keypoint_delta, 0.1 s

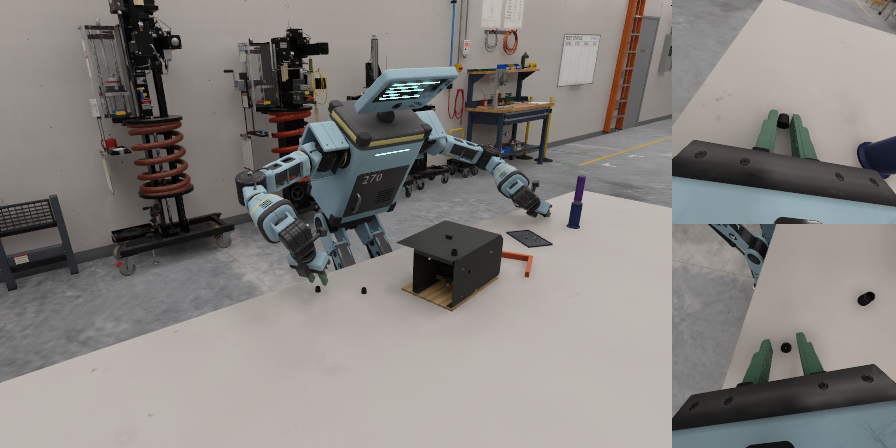R -75 584 1104, 23 86 45, 89 0 -46, 34. L 877 607 1680, 71 53 47, 55 0 -83, 19. Base. Camera 624, -1 35 94, 100 4 0

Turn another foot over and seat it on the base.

L500500500509500487492500513 B500500500
